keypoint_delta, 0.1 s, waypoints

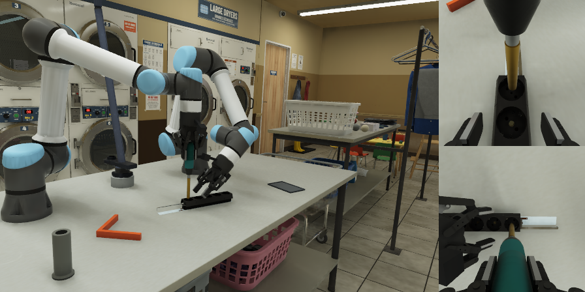R -99 227 1151, 0 100 1, -84 0 -55, 32. L -52 373 1182, -59 71 -38, -54 0 84, 61. Camera 1196, 1 17 99, 100 -4 0

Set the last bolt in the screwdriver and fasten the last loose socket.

R500500500492500495508500505 L495529497500498494495497502
